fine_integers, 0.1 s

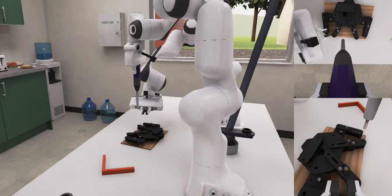R 463 -113 108, -15 85 -50, 98 19 4, 11. L 478 -32 364, 1 -1 -100, 0 100 -1, 34. Camera 17 1081 545, 33 -91 -26, -94 -34 -1
46336,-11281,10807,-13901,-17260,-8435,1073,47792,-3246,36371,48,31286,-120,3364

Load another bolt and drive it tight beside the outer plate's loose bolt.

44942,-8035,10126,-13846,-18571,-7239,1073,46855,2043,35971,14,31311,-8,2392
